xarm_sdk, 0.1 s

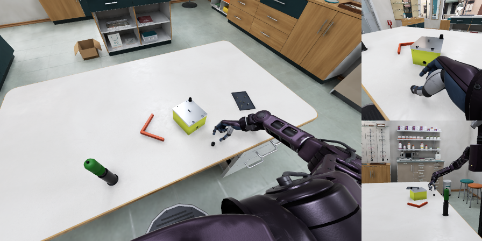R 397 -298 823, -23 62 -75, 94 35 0, 18, tips 12 19 105, 13 61 106, 5 37 62, -8 34 56, -18 33 50. Base. Head -18 54. Camera 119 -23 1426, 56 -18 -81, -31 -95 0
arm.set_servo_cartesian([396.9, -297.6, 822.9, -179.9, -41.5, 110.1])
arm.set_gripper_position(186)
arm.move_thumb(12.4, 18.5, 104.6)
arm.move_index(13.0, 60.7, 105.7)
arm.move_middle(4.9, 36.9, 61.9)
arm.move_ring(-8.4, 33.8, 55.6)
arm.move_little(-17.8, 33.0, 50.1)
base.move(0.0, 0.0, 0.0)
head.move(-18.1, 53.9)

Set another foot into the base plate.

arm.set_servo_cartesian([397.2, -300.6, 821.8, -180.0, -41.8, 110.2])
arm.set_gripper_position(188)
arm.move_thumb(12.5, 19.2, 104.6)
arm.move_index(12.5, 60.1, 105.7)
arm.move_middle(4.8, 37.0, 61.5)
arm.move_ring(-8.4, 33.5, 55.3)
arm.move_little(-17.7, 32.6, 49.7)
